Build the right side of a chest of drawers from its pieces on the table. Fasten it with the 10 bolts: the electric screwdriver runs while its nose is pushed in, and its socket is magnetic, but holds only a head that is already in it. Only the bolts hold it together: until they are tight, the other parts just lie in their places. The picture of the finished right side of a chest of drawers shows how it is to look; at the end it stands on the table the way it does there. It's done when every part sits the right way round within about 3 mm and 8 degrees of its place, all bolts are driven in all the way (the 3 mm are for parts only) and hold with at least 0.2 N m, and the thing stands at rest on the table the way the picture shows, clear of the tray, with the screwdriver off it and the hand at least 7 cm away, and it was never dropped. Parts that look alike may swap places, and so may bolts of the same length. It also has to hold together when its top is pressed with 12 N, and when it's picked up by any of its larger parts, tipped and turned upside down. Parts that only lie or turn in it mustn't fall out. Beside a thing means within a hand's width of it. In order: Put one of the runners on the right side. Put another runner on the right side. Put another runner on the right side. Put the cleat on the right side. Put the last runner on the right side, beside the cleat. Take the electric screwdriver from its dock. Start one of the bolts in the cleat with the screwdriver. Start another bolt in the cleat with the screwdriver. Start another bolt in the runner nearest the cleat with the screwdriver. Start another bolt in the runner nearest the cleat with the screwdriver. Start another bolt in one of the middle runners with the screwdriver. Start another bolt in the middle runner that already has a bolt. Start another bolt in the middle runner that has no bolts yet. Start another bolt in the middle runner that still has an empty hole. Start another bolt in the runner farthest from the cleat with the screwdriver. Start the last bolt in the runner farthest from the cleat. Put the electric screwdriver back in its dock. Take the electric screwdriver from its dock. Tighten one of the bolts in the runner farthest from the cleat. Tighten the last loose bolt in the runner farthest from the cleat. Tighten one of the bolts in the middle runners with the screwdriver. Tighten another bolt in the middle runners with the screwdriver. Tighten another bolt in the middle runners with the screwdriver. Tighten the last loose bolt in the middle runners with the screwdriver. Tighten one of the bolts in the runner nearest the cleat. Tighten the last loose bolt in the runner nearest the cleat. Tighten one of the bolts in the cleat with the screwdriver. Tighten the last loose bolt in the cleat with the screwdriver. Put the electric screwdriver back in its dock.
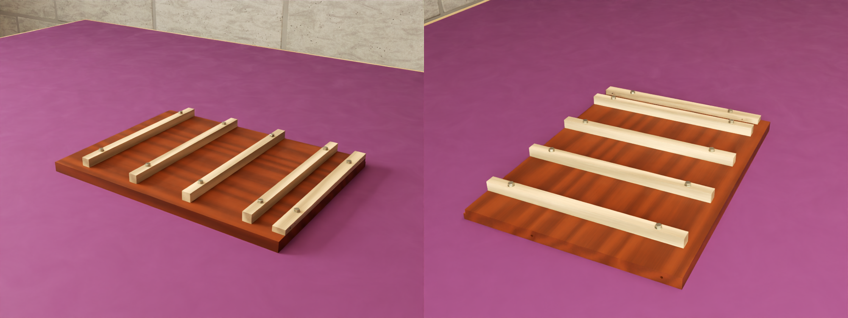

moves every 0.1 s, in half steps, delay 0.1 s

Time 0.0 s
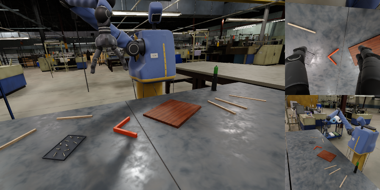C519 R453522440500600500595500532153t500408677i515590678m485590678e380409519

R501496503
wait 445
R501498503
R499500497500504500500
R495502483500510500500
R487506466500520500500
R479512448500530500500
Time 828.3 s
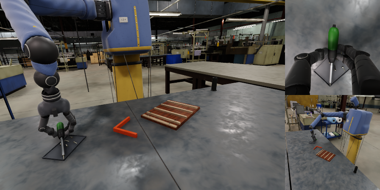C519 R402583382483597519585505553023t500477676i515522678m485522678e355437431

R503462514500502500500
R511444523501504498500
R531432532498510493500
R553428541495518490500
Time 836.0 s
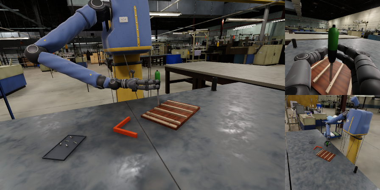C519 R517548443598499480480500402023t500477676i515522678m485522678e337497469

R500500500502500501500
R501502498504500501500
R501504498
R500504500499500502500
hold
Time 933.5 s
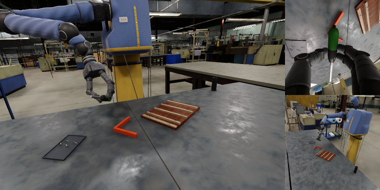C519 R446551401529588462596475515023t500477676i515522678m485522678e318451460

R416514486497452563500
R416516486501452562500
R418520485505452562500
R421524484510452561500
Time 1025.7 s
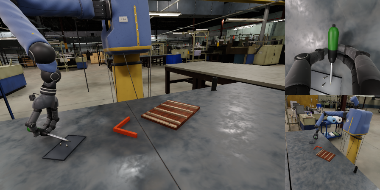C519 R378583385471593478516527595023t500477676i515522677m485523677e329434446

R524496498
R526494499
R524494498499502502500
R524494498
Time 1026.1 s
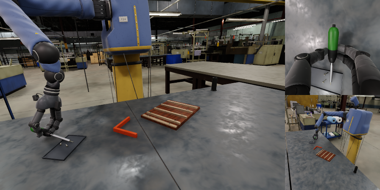C519 R383583384471593478518528594023t500477676i515522677m485523677e333434444

R524494498
R522494497
R520494497
R517496500
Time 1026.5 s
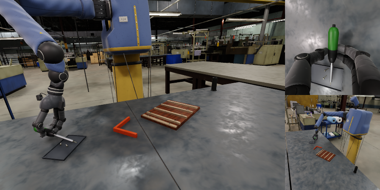C519 R387583383470593478518528594023t500477676i515522677m485523677e336435442

R510496502e508500495
R506496502
hold
hold
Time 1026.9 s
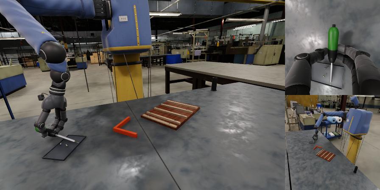C519 R389583383470593478518528594023t500477676i515522677m485522677e338435440

hold
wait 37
R503494510500506500500
R507494517500514500500
R509496516500514500500
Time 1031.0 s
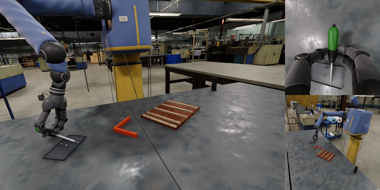C519 R389583383470593479520528594023t500477676i515522677m485523677e338435440

hold
R506496502
hold
R504496501
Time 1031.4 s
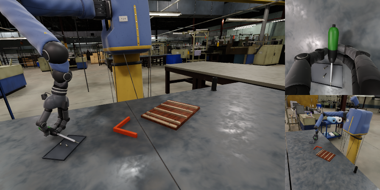C519 R390583385469593481526528593023t500477676i515522677m485523677e340436439

hold
hold
hold
hold
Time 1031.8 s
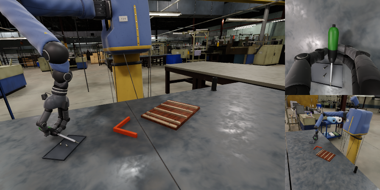C519 R390583385469593481526528593023t500477676i515522677m485523677e340436439

hold
hold
hold
hold
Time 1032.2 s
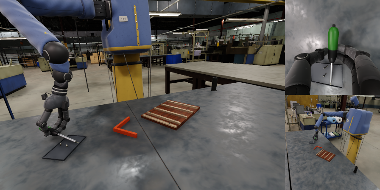C519 R390583385469593481525528593023t500477676i515522677m485523677e340436439

hold
hold
Rm500482494
hold
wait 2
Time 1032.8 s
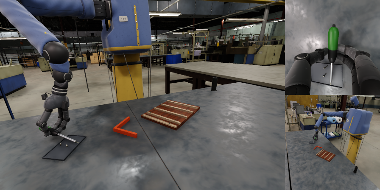C519 R390583385469593481526528593023t500477676i515522677m485523677e340436439

Rm500481493
hold
hold
hold
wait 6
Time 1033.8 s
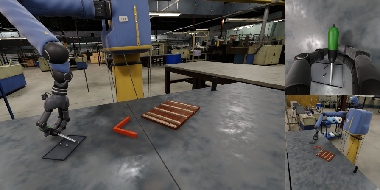C519 R390583385469593481526528593023t500477676i515522677m485523677e340436439

hold
hold
hold
hold
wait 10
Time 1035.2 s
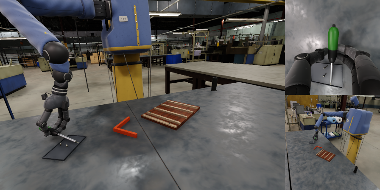C519 R390583385469593481526528593023t500477676i515522677m485523677e340436439

hold
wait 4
R502494501
hold
R502492501
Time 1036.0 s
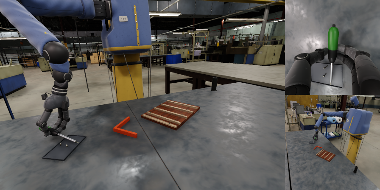C519 R390583385469593481526528593023t500477676i515522677m485523677e340436439

hold
hold
hold
hold
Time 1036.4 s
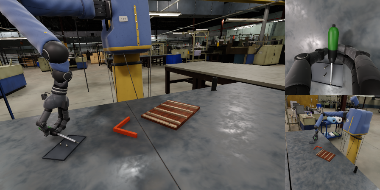C519 R390583384469593481525528593023t500477676i515522677m485523677e340436439

hold
hold
hold
hold
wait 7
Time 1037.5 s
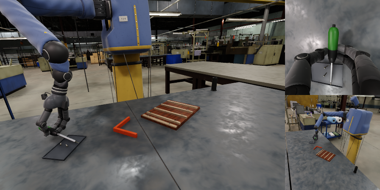C519 R390583384469593481525528593023t500477676i515522677m485523677e340436439

hold
hold
hold
hold
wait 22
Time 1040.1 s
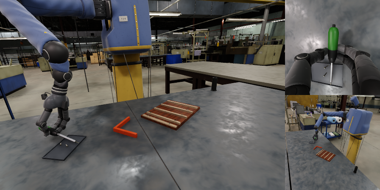C519 R390583384469593481525528593023t500477676i515522677m485523677e340436439

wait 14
Ri500479492
R501488503
R498478506
R500460511498500499500
R510444519499502497500e482474508
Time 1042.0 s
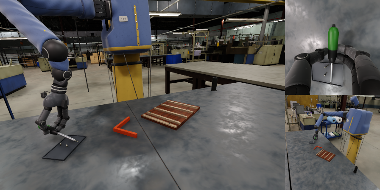C519 R390579385469593480525528593023t500477676i515522677m485523677e338434441

R532432529496508494500
R557432538494516487500
R576438542489528477500
R584450545486538467500e468492524
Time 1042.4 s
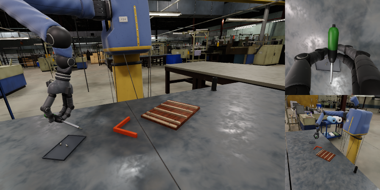C519 R400566392476595479538529587023t500477676i515522677m485523677e334429443

R584458545485546458500
R582464544486552450500
R577470545489556447500
R580468544494558445500e440512553
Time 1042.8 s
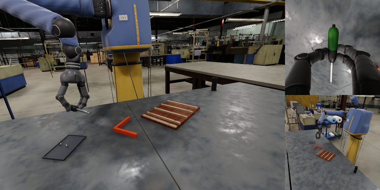C519 R415560400495597474570522568023t500477676i515522677m485523677e327429448

R581468542499556444500
R582470544501554443500
R581470546507554441500
R581472546511552440500e455518548
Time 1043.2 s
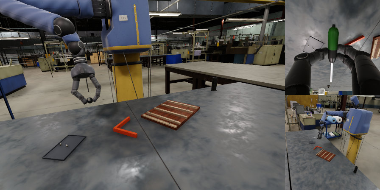C519 R433554408521593470594490534023t500477676i515522677m485523677e317432457

R584474545515550442500
R587474547519548441500i500480492
R586472544524546441500
R582478544526544439500
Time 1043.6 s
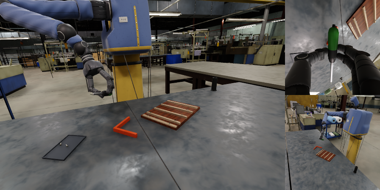C519 R450549417545584469587451496023t500477676i515522677m485523677e311436464

R582480544531542439500e484532526
R581484546534540440500
R584482545537536439500
R581482546541534440500
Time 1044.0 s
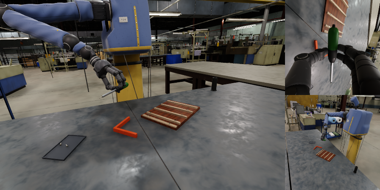C519 R470545427570565470549426454023t500477676i515522677m485522677e310446468

R581480546543530441500e512550502
R583482547545526440500
R584484545548522443500
R584486543552520444500
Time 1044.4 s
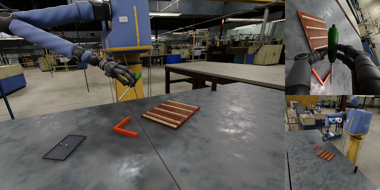C519 R485541435584546472513432428023t500477676i515522677m485522677e313454467

R586482544555516443500e543576488
R586484544555512443500
R591486543553508447500
R594492545551504453500e567596490
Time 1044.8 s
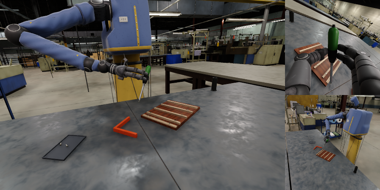C519 R503538444595522476484466407023t500477676i515522677m485523677e322469464

R594500547541500462500
R592508546532498471500e576586491
R581516542520498480500
R564524534510500489500
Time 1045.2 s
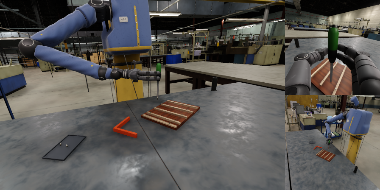C519 R524539454598503480480500402023t500477676i515522677m485523677e340492462

R542532524e542542502
R524536515
R511532506500500500500
R504522506
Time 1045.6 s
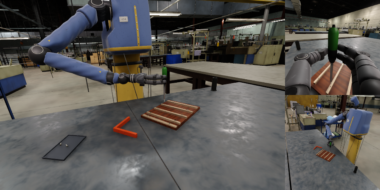C519 R530546457598501480480502402023t500477676i515522677m485523677e347500463

R501512504
hold
R501498503
hold
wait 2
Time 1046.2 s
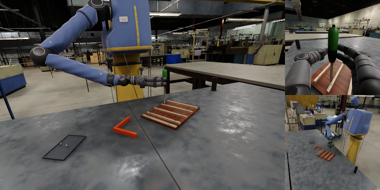C519 R530548457598501480480502402023t500477676i515522677m485523677e348501463

hold
hold
hold
hold
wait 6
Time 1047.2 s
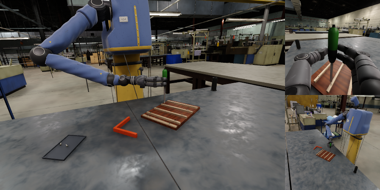C519 R530548457598501480480502402023t500477676i515522677m485523677e348501463

hold
hold
hold
hold
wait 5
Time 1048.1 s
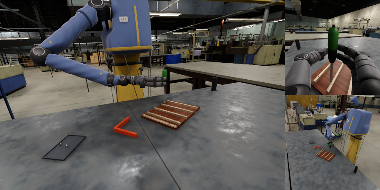C519 R530548457598501480480502402023t500477676i515522677m485523677e348501463

hold
hold
hold
hold
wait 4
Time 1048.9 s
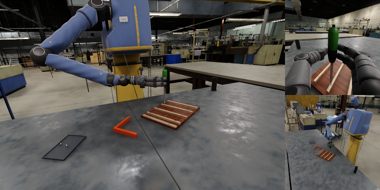C519 R530548457598501480480502402023t500477676i515522677m485523677e348501463

hold
hold
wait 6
R501500503
R502504501
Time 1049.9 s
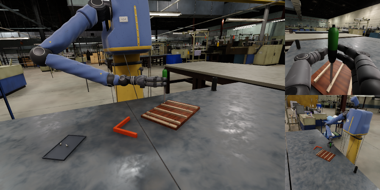C519 R530548457598501480480502402023t500477676i515522677m485523677e348501463

R504506501
R502504501
R502502501
hold
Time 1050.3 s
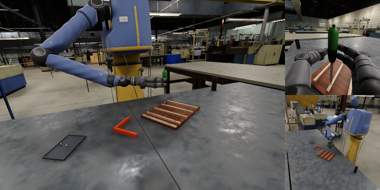C519 R530549457598501480480502402023t500477676i515522677m485523677e348501463

hold
hold
hold
hold
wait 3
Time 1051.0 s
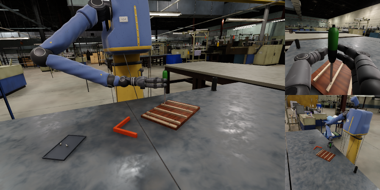C519 R530550456598501480480502402023t500477676i515522677m485523677e348501463

hold
hold
hold
hold
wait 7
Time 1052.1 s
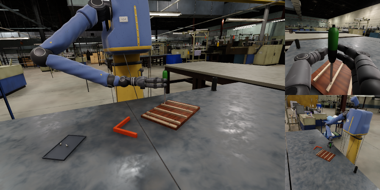C519 R530550456598501480480502402023t500477676i515522677m485523677e348501463

hold
hold
hold
hold
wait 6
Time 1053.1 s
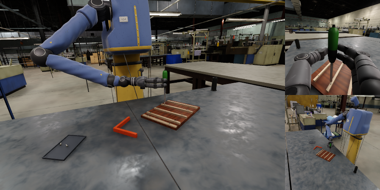C519 R530550456598501480480502402023t500477676i515522677m485523677e348501463

hold
hold
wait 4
R501500504
R501504504
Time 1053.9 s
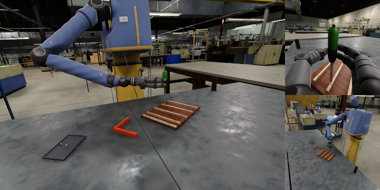C519 R530550456598501480480502402023t500477676i515522677m485523677e348501463

R501506504
hold
R502498501
hold
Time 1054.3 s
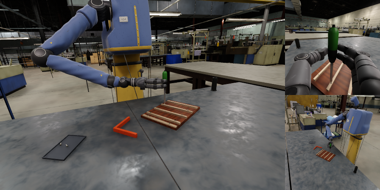C519 R530551457598501480480502402023t500477676i515522677m485523677e348502464

hold
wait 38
R501500503
R501504503e503498497
R503506503
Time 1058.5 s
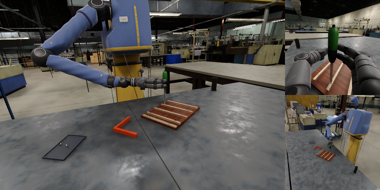C519 R530551457598501480480502402023t500477676i515522677m485523677e348502464

R503506503
R501504503
R501502503
R501500503
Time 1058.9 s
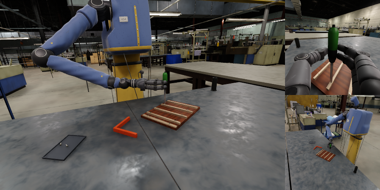C519 R530553457598501480480502402023t500477676i515522677m485523677e349502464

hold
hold
hold
hold
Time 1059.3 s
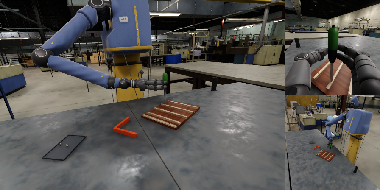C519 R530553457598501480480502402023t500477676i515522677m485523677e349503464

hold
hold
hold
hold
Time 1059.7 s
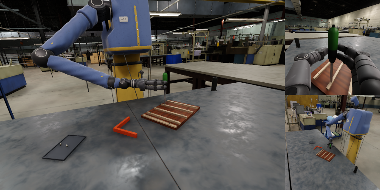C519 R530553457598501480480502402023t500477676i515522677m485523677e349503464

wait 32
R501500503
R502504501
R502508501
hold
R499506502
hold
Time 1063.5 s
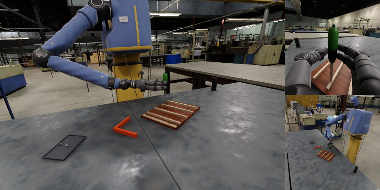C519 R530554457598501480480502402023t500477676i515522677m485523677e350503464

hold
R499504504
R499506504
hold
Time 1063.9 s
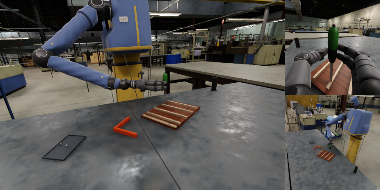C519 R530554456598501480480502402023t500477676i515522677m485523677e350503464

hold
hold
hold
hold
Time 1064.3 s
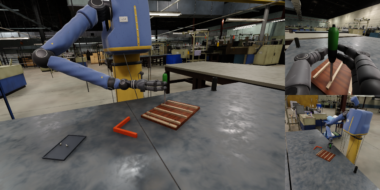C519 R530554457598501480480502402023t500477676i515522677m485523677e350503464

hold
hold
hold
hold
